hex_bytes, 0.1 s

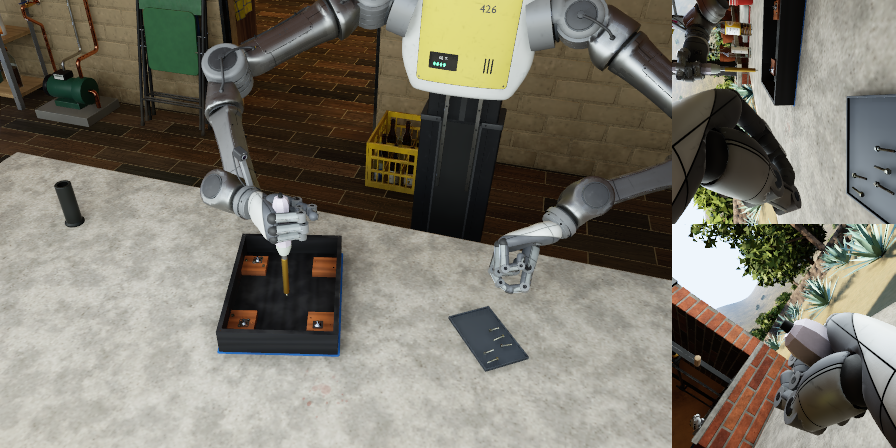R -23 583 821, 100 -4 -7, -7 -4 -100, 0, tips 23 66 114, 22 44 69, 6 44 69, -11 40 64. L 330 741 793, -23 67 -70, 96 5 -27, 0, tips 19 -47 122, 20 -54 123, 7 -48 70, -11 -46 62. Base. Camera 863, 0 59 81, 100 0 0

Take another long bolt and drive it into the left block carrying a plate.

7D18516F179D8007F5FFF800800800800800800800800800800800800800800800800800800FFF800800800800800800800800800800800800800800800
